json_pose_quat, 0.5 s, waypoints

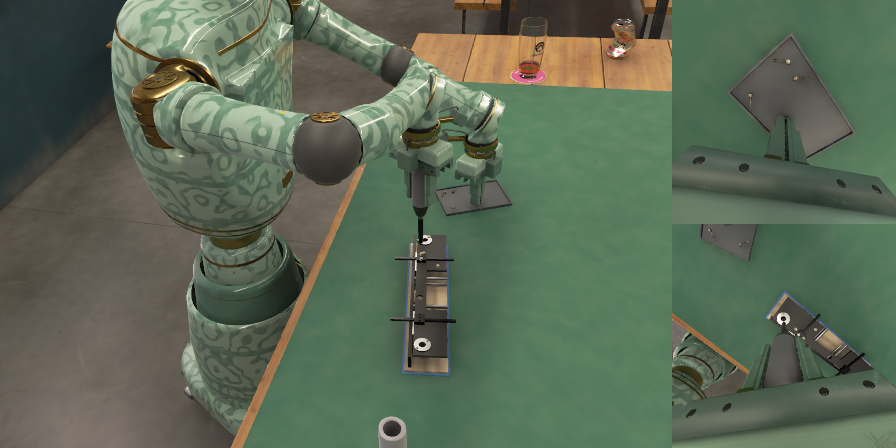R 451 -77 156, 0 0 -100, 86 -50 0, 33. L 541 118 15, 0 0 -100, 45 89 -1, 2. Base. Camera 616 -1026 856, -26 74 -62, 96 27 -9
{"right": {"position": [0.451, -0.077, 0.156], "rotation": [0.001, 0.867, 0.499, 0.000], "gripper": 0.033}, "left": {"position": [0.541, 0.118, 0.015], "rotation": [0.002, -0.232, -0.973, 0.003], "gripper": 0.002}, "base": [0.000, 0.000, 0.000]}

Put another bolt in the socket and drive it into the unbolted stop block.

{"right": {"position": [0.451, -0.078, 0.166], "rotation": [0.000, 0.867, 0.499, -0.001], "gripper": 0.001}, "left": {"position": [0.540, 0.117, 0.031], "rotation": [0.001, -0.226, -0.974, 0.008], "gripper": 0.000}}
